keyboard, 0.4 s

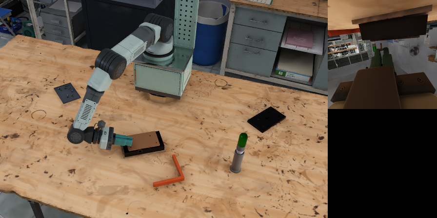R -122 1088 1023, 97 23 3, -4 6 100, 8. Camera 1161, 2 66 75, 100 -3 0

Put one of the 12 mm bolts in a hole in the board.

> d1 f7 x8
